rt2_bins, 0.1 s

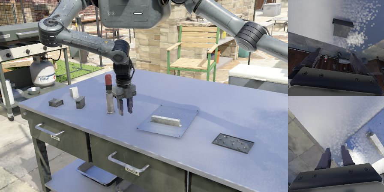R 234 46 103, 0 0 -100, -80 60 0, 34. L 369 762 119, 59 -3 -81, 5 100 -1, 93. Base. Camera 1228 560 601, -86 -36 -36, -38 92 -3

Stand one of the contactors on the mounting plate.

0 128 128 128 128 128 128 162 129 128 121 128 128 128 4 128 128 128
